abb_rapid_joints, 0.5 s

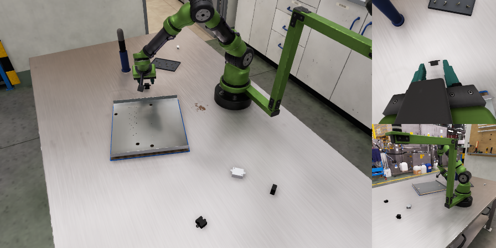R joints -15 38 -40 113 -30 45 94, 327 -230 53, -19 -53 -83, -94 34 0, 45. Camera 634 802 752, -33 -66 -67, -90 44 0
MoveAbsJ [-15.1,37.6,-39.9,113.4,-29.7,44.7,94.1], vmax, fine, tool0;
g_MoveTo 45.1;

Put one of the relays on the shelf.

MoveAbsJ [-23.4,45.7,-44.7,112.2,-34.4,46.9,103.1], vmax, fine, tool0;
